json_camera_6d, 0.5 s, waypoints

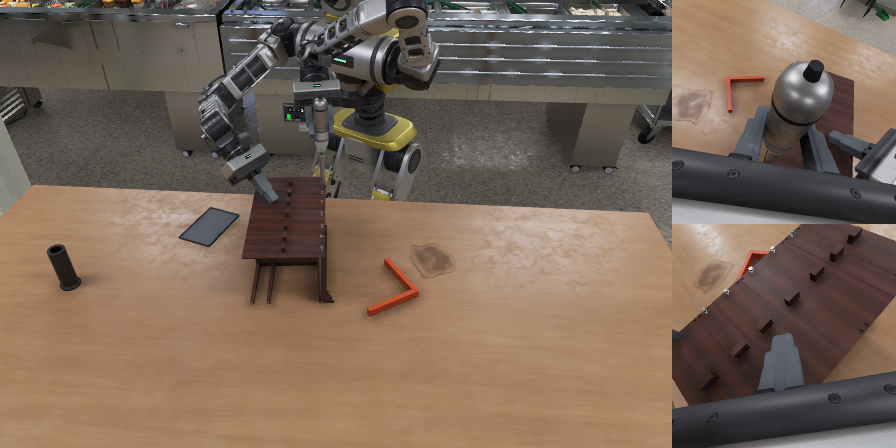R -152 -63 1262, 61 79 4, -60 49 -63, 0. L -34 -215 1238, 12 94 -31, -99 10 -11, 34. Base. Camera 888, -1 -79 -61
{"right": {"position": [-0.152, -0.063, 1.262], "rotation": [0.517, -0.365, -0.775, -0.600, 0.492, -0.632], "gripper": 0.000}, "left": {"position": [-0.034, -0.215, 1.238], "rotation": [0.071, -0.319, -0.945, -0.990, 0.096, -0.106], "gripper": 0.034}, "base": [0.000, 0.000, 0.000]}

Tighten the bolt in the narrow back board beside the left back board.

{"right": {"position": [-0.152, -0.058, 1.266], "rotation": [0.523, -0.352, -0.776, -0.600, 0.495, -0.629], "gripper": 0.000}, "left": {"position": [-0.034, -0.213, 1.211], "rotation": [0.068, -0.313, -0.947, -0.990, 0.099, -0.104], "gripper": 0.024}, "base": [0.000, 0.000, 0.000]}
